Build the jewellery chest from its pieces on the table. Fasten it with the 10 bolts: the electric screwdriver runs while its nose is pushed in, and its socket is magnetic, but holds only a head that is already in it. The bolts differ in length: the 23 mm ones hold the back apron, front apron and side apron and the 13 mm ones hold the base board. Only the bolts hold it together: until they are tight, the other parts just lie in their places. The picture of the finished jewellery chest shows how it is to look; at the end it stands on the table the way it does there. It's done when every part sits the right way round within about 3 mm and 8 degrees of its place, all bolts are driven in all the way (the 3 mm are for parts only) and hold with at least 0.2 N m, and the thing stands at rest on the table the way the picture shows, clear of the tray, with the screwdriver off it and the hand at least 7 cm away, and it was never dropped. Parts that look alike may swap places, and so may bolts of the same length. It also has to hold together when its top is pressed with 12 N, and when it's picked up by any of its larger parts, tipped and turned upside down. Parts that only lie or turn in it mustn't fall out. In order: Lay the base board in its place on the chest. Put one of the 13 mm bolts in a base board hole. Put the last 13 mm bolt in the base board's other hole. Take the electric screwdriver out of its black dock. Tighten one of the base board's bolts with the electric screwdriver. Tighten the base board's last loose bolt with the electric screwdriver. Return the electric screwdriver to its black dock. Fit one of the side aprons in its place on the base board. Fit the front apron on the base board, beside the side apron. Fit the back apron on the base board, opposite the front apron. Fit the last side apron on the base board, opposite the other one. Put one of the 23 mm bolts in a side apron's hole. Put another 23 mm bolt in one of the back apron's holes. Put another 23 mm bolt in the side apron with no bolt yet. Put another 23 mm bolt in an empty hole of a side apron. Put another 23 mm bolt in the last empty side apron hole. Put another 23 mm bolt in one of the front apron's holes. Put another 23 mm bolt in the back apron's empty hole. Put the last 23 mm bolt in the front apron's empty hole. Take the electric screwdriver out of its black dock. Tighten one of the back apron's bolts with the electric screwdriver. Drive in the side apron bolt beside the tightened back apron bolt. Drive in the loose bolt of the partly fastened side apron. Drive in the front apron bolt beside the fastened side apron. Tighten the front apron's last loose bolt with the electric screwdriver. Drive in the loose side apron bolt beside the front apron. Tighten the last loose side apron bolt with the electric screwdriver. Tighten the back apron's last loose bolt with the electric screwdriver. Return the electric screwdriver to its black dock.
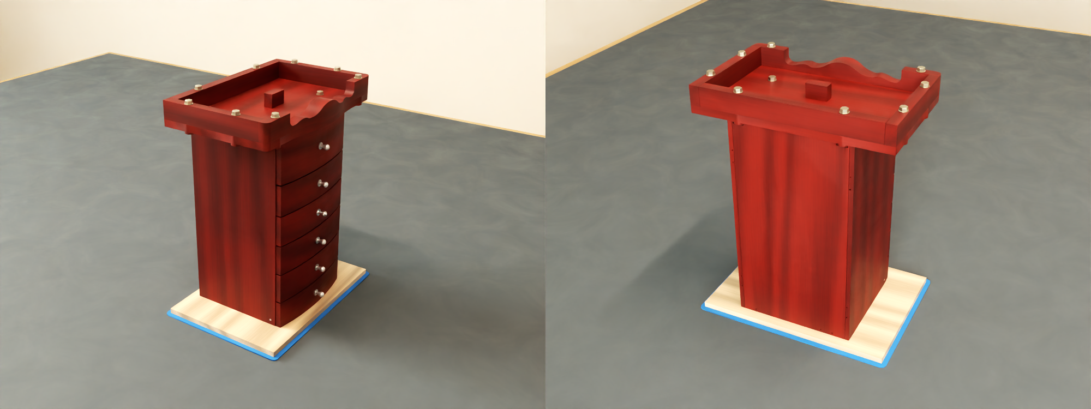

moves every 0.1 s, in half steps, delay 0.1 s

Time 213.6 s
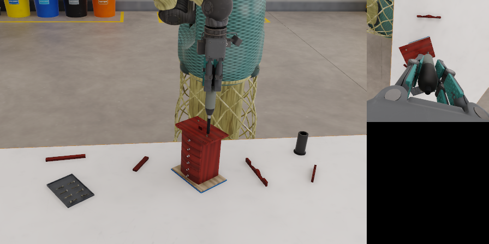C529 R525620526500600500508500400030e450511605

R498500500
R502500500
R502500502
hold
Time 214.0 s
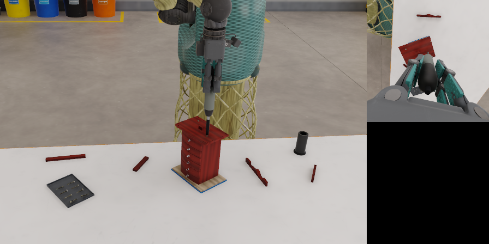C529 R525620526500600500508500400030e449512604

R500500502
hold
hold
R502498500
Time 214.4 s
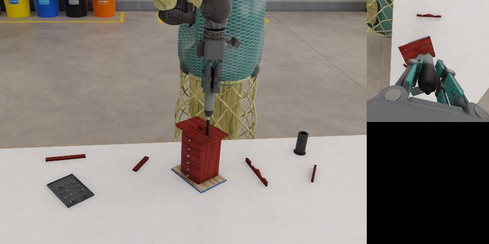C529 R524621526500600500508500400030e450512604

hold
hold
hold
hold
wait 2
